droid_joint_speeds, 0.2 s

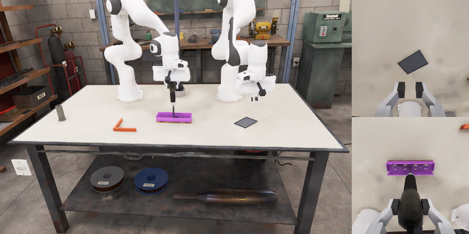R joints 31 7 15 129 -4 44 -127, 434 23 217, 2 -1 -100, -7 -100 1, 35. L joints -27 0 14 147 0 34 0, 498 458 170, -1 0 -100, 23 -97 0, 18. Camera 1770 240 674, -89 -14 -43, -13 99 -5

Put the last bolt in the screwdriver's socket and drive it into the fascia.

[0.00, 0.02, 0.00, 0.01, -0.01, -0.02, 0.01, 1.00, 0.00, 0.00, 0.00, 0.00, 0.00, 0.00, 0.00, 0.78]
